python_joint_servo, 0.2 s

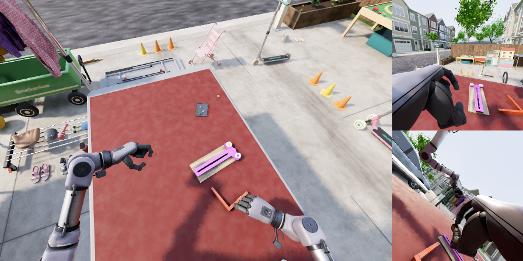R joints -25 32 111 115 -51 -104, 327 -174 883, 43 59 -69, 19 68 71, 2, tips 17 34 109, 22 57 109, 5 45 63, -12 43 56, -28 40 51. L joints 6 27 111 79 -72 -7, 475 194 1005, -13 -66 -74, -84 47 -27, 15, tips 16 -26 109, 23 -68 110, 5 -43 74, -11 -40 66, -27 -37 60. Torso joints 528. Base. Head 0 58. Camera 229 0 1627, 53 0 -85, 0 -100 0
right.servo_j([-0.441, 0.553, 1.933, 2.009, -0.892, -1.815])
right.gripper.move(0.002)
right.move_thumb(0.017, 0.034, 0.109)
right.move_index(0.022, 0.057, 0.109)
right.move_middle(0.005, 0.045, 0.063)
right.move_ring(-0.012, 0.043, 0.056)
right.move_little(-0.028, 0.040, 0.051)
left.servo_j([0.111, 0.473, 1.937, 1.381, -1.257, -0.117])
left.gripper.move(0.015)
left.move_thumb(0.016, -0.026, 0.109)
left.move_index(0.023, -0.068, 0.110)
left.move_middle(0.005, -0.043, 0.074)
left.move_ring(-0.011, -0.040, 0.066)
left.move_little(-0.027, -0.037, 0.060)
torso.move(0.528)
base.move(0.000, 0.000, 0.000)
head.move(-0.001, 1.012)

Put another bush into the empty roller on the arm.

right.servo_j([-0.369, 0.462, 1.856, 2.106, -0.995, -1.935])
right.gripper.move(0.000)
right.move_thumb(0.018, 0.039, 0.106)
right.move_index(0.022, 0.053, 0.107)
right.move_ring(-0.012, 0.044, 0.056)
left.servo_j([0.127, 0.425, 1.883, 1.454, -1.289, -0.136])
head.move(0.001, 1.012)
